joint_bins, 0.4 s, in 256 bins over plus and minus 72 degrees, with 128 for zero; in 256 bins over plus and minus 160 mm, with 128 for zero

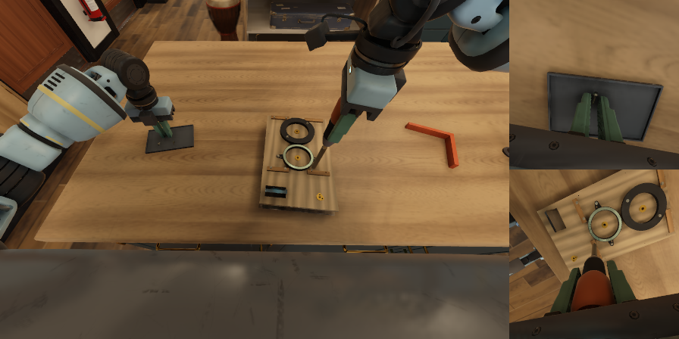R joints 136 40 -86 114 -75 95 0, 451 -151 203, 0 3 -100, 97 -26 0, 37. L joints 96 38 -60 78 67 -98 -142, 603 295 15, 0 0 -100, 9 -100 0, 11. Torso joints 329. Base. Camera 207 1 453, 51 1 -86, 1 -100 0

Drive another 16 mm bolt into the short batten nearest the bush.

128 128 128 128 128 128 128 1 128 128 128 128 128 128 128 1 128 128 128 128
